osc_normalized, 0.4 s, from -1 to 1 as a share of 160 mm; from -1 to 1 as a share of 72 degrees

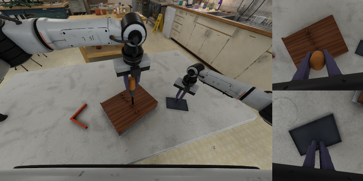R 525 -303 30, 0 0 -100, 63 77 0, 11. L 459 24 242, 16 6 -99, 35 -94 0, 37. Base. Head 0 50. Camera 147 0 577, 64 0 -77, 0 -100 0

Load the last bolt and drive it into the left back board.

[-0.001, 0.000, -0.074, 0.000, 0.000, 0.000, 0.82, 0.002, 0.011, -0.020, 0.000, 0.000, 0.000, 0.58, 0.000, 0.000, 0.000, 0.000, 0.000]
